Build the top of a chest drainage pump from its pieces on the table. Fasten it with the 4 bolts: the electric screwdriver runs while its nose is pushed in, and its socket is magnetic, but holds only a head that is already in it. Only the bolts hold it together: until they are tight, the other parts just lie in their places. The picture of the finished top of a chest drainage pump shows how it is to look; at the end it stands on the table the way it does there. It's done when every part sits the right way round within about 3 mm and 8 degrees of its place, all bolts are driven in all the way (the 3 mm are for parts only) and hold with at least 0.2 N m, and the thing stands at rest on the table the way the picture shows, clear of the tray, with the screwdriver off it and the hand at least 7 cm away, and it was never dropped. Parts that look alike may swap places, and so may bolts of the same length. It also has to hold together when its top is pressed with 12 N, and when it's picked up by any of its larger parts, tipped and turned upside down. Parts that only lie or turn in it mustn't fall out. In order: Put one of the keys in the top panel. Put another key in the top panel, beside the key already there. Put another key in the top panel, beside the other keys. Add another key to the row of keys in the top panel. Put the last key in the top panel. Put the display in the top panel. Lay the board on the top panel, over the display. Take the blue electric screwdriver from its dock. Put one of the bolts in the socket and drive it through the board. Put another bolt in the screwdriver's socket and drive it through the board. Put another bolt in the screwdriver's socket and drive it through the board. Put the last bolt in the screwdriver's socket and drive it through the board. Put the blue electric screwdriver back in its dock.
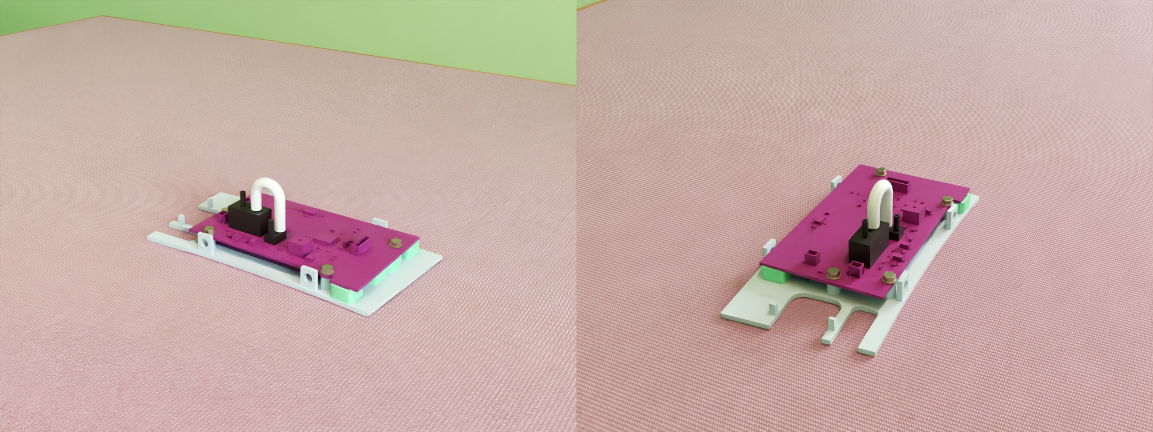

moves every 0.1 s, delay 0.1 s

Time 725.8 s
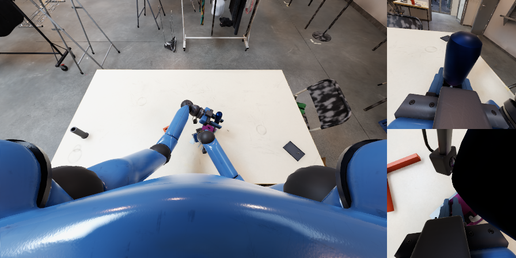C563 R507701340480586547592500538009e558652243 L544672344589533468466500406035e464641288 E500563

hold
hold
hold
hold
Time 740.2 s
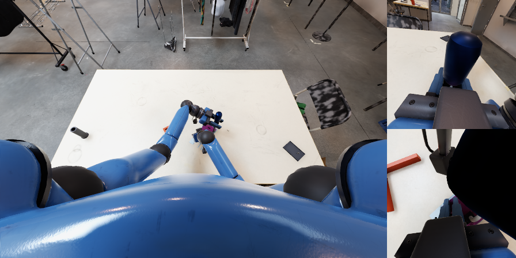C563 R507701340480586547592500538009e558652243 L543672344589533468466500406035e464641288 E500563

L500496500
L500494500
L500491501
L500489501
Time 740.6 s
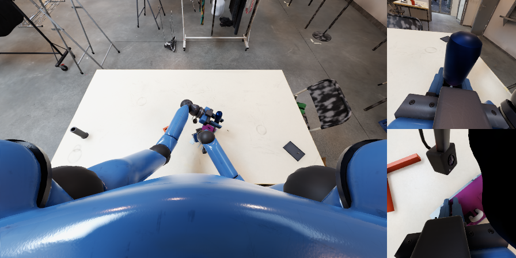C563 R507701340480586547592500538009e558652243 L543669343589533468466500406035e463641287 E500563

L500488502
L500489501
L500491501
L500495501
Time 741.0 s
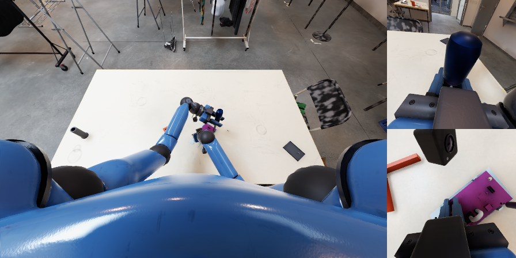C563 R507701340480586547592500538009e558652243 L543665343589533468466500406035e463641287 E500563

L500498501
hold
hold
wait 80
L499497501
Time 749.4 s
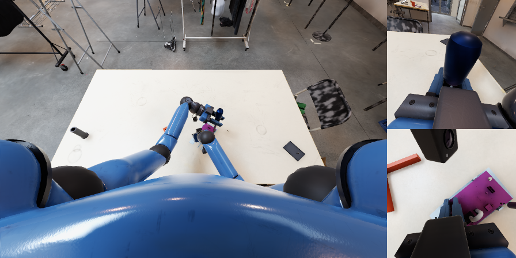C563 R507701340480586547592500538009e558652243 L543665343589533468466500406035e463641287 E500563

L496494501
L488491501
L477490502
L464491504
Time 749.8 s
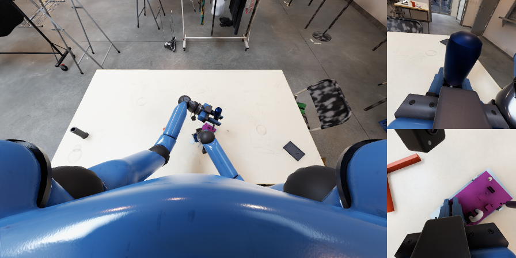C563 R507701340480586547592500538009e558652243 L538661344589533468467500406035e461642286 E500563

L454494505
L449495505
L448496504
R501504499 L450496504
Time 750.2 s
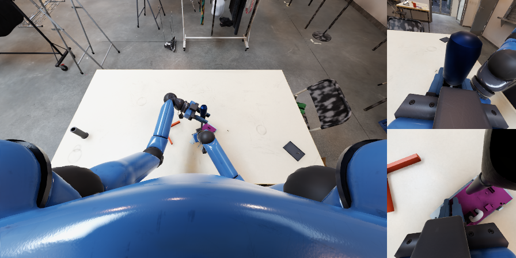C563 R507701340480586547592500538009e558652243 L516659345589533469467500406035e453644285 E500563

R501500499 L454496504
R503493500498500499500 L465497503
R506484502498499497500 L477498501
R514479505497497495500 L488498500
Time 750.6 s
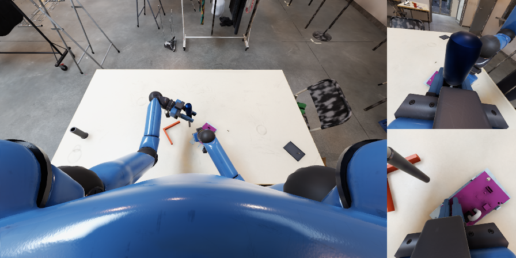C563 R508697340482588545592499539009e558652243 L500658346589533468467500406035e448644284 E500563

R524479509495495492500
R534483513492493489500
R542489516490492488500
R546494515488490488500
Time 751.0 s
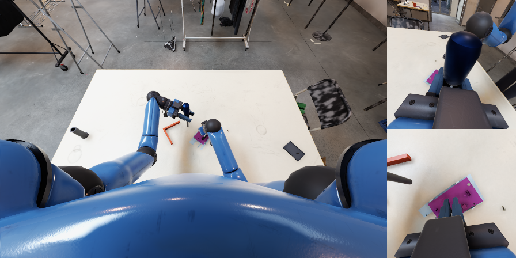C563 R522690345491594534587491549009e554652252 L499657346589533468466500406035e448644285 E500563

R547499513487489490500 L500500500
R548503512487489492500
R547507510487489494500
R544510509487489496500
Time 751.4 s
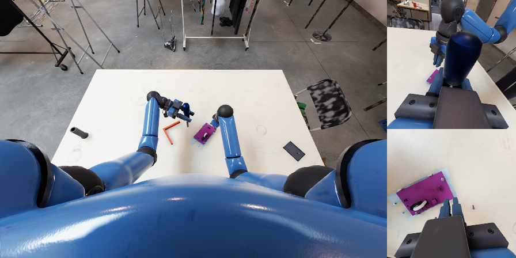C563 R543691351498599513576493565009e553651265 L499658346589533468466500406035e448644285 E500563

R539512508489490497500
R529511506492493498500
R518508502495496499500
R509504500497498500500
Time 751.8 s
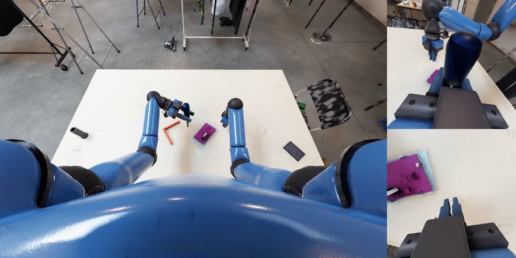C563 R556696353500600500568500574009e556648274 L499658346589533468466500406035e447644284 E500563

hold
hold
hold
hold
hold
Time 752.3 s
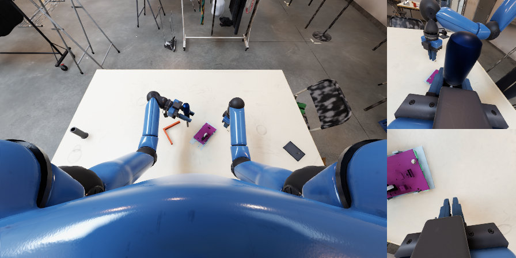C563 R557696353499600499567501574009e556648274 L499658346589533468466500406035e448644285 E500563

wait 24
R501500499
R502504498
R503510497500502499500
R505515495500503499500
